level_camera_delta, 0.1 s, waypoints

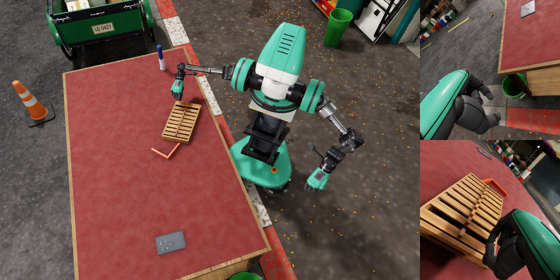R -231 1518 1372, -2 98 -21, -24 -21 -95, 0, tips 17 38 106, 19 51 108, 7 43 71, -10 40 64, -21 39 57. L 452 1317 617, -1 100 0, 67 0 74, 14, tips 15 -26 124, 15 -67 126, 6 -43 75, -10 -40 66, -21 -39 59. Base. Camera 1579, -1 83 56, 100 2 0

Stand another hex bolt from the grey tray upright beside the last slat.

R500513503501500500500t500500500i501499499m500500501r500500500l500500500 L500500499500501500500t500500500i500500499m500500500r500500500l500500500 B499500500
